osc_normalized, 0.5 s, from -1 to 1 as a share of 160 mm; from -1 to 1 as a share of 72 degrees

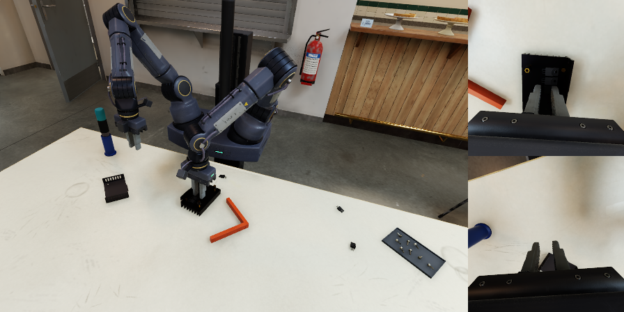R 402 -198 873, 0 0 -100, 17 99 0, 22. L 472 102 796, 0 1 -100, -20 -98 -1, 18. Base. Camera 1065 396 1420, -78 -24 -57, -33 94 6

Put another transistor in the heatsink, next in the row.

[0.004, 0.009, 0.003, 0.014, 0.001, -0.035, 0.49, 0.001, 0.000, 0.017, 0.000, 0.000, 0.000, 0.40, 0.000, 0.000, 0.000]
